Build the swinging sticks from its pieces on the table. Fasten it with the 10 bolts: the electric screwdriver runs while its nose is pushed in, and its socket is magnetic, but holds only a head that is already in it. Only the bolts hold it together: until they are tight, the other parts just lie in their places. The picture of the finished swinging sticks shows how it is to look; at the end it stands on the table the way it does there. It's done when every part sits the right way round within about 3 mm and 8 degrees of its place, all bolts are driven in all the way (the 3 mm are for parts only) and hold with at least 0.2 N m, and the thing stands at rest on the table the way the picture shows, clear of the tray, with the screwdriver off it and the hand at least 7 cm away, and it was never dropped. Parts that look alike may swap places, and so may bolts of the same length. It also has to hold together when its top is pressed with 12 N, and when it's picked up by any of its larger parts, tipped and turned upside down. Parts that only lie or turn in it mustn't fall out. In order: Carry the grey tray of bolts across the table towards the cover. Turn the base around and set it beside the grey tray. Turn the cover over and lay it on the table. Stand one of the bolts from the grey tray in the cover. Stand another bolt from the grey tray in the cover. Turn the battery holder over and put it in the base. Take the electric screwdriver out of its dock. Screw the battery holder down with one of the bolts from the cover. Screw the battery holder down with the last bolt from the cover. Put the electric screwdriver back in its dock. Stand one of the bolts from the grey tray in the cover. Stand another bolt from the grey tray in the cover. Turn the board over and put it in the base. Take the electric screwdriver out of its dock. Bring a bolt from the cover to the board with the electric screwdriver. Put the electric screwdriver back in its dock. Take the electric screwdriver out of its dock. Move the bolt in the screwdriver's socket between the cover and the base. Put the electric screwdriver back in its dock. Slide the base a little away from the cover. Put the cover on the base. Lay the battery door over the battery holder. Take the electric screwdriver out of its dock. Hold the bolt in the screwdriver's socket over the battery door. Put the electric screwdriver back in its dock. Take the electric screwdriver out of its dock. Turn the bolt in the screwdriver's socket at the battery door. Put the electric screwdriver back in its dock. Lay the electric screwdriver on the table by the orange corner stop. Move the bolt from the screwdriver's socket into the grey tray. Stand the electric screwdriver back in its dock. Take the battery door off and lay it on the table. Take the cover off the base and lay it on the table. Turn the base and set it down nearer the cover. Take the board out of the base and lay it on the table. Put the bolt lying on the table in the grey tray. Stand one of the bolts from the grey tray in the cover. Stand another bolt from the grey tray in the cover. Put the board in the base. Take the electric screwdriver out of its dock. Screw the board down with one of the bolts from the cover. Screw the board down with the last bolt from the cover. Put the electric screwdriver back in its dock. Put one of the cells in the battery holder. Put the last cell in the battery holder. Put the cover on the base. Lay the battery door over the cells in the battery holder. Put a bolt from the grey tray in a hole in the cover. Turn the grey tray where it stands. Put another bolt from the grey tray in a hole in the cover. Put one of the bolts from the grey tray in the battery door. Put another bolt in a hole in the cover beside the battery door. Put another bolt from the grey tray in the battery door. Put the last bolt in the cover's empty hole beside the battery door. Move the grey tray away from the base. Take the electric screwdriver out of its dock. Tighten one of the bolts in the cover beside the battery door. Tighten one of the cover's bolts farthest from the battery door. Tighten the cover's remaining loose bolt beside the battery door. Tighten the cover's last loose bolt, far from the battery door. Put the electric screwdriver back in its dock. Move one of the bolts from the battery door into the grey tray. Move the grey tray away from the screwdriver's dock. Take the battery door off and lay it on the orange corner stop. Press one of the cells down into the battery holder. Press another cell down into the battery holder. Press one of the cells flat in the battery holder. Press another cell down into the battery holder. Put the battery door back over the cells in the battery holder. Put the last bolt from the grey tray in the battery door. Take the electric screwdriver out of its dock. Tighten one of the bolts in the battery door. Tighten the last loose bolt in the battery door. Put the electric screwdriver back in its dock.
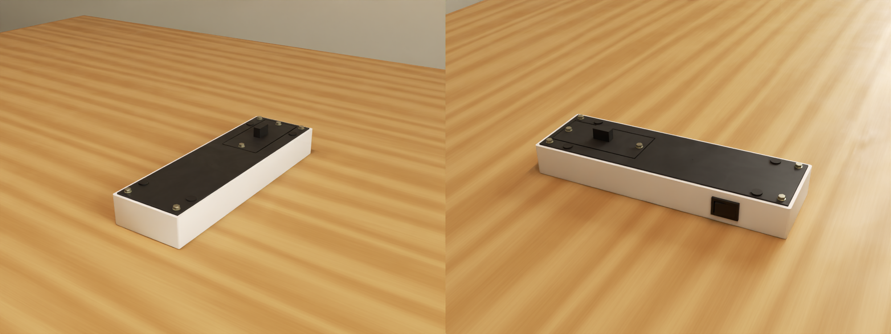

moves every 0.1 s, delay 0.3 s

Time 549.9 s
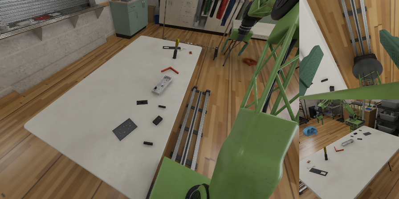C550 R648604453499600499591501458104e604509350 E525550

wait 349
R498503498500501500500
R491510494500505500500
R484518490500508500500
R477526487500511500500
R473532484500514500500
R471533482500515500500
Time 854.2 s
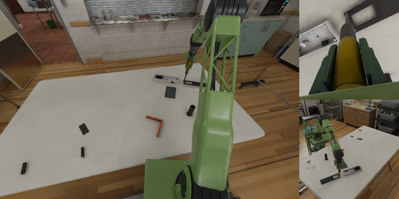C548 R588649484493599486590500457035e574526395 E502548

hold
R500500500500502500500
R500498500
R501496500
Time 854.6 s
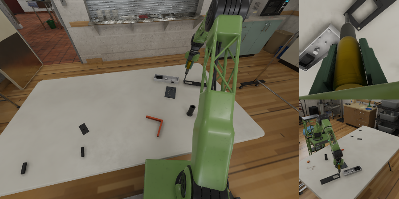C548 R588649484489599488577501437035e575526394 E502548

R501494500
R500493500
R500492500
R501491501
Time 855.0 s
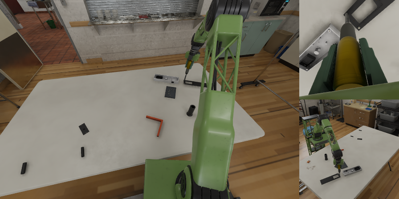C548 R588648484489599488577501436035e575526394 E502548

R503488502
R504487504
R504489505
R503493504
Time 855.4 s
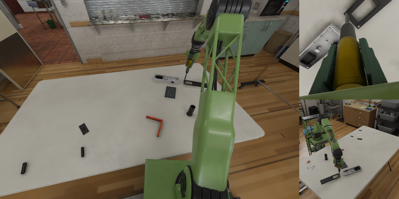C548 R588645484489599488577501436035e575524393 E502548

R502497502
hold
hold
hold
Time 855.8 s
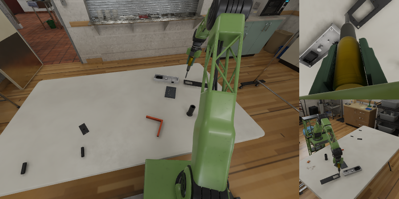C548 R590642486489599488577501436035e576524392 E502548

hold
hold
hold
hold
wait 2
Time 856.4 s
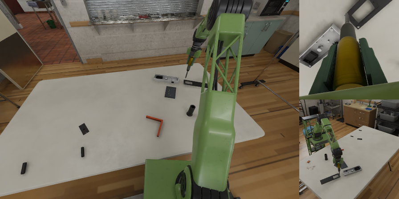C548 R590642486489599488577501436035e576524392 E502548

hold
hold
hold
hold
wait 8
